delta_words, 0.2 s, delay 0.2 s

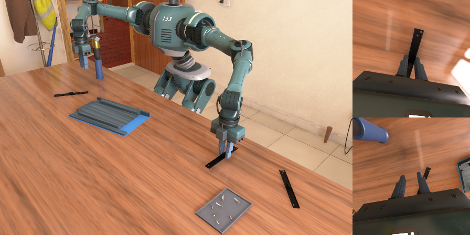R -476 526 1450, 0 100 0, 68 0 -73, 30. L 186 617 827, 1 100 -1, 70 -1 -71, 18. Base. Camera 647, 1 50 87, 100 -2 0

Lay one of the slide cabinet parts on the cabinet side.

R tipaway 0 L left 36 up 39 away 21 cw 22 close 18 B500500500
